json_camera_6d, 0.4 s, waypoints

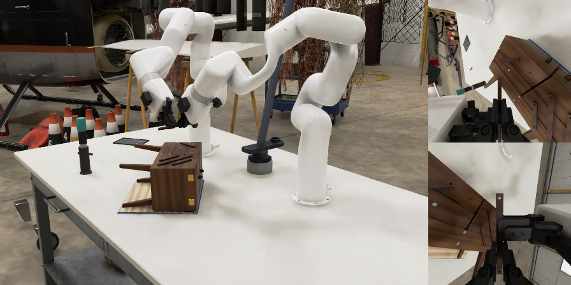R -148 -72 1603, 43 83 -36, 40 -53 -75, 9. L -99 -71 1598, -40 53 75, 43 83 -36, 5. Camera 635, -2 -96 -27
{"right": {"position": [-0.148, -0.072, 1.603], "rotation": [0.811, -0.175, 0.559, 0.401, -0.530, -0.747], "gripper": 0.009}, "left": {"position": [-0.099, -0.071, 1.598], "rotation": [0.811, -0.174, 0.558, 0.426, 0.829, -0.361], "gripper": 0.005}}

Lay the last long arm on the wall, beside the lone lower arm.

{"right": {"position": [-0.149, -0.072, 1.604], "rotation": [0.813, -0.176, 0.556, 0.398, -0.529, -0.749], "gripper": 0.000}, "left": {"position": [-0.099, -0.071, 1.598], "rotation": [0.810, -0.177, 0.559, 0.429, 0.829, -0.358], "gripper": 0.019}}
